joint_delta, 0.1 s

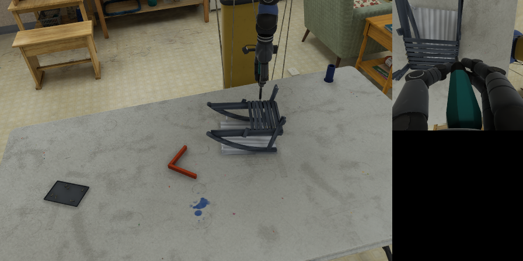R joints 99 37 -119 102 -67 5 -13, 744 -236 244, -4 0 -100, -97 24 4, 17, tips 0 -23 176, 15 16 177, -15 18 177. Torso joints 878. Base. Camera 1865 -703 1038, -74 11 -66, 21 97 -7

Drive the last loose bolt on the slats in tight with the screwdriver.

R501500500500500500500485t500521491i500484493m500483494
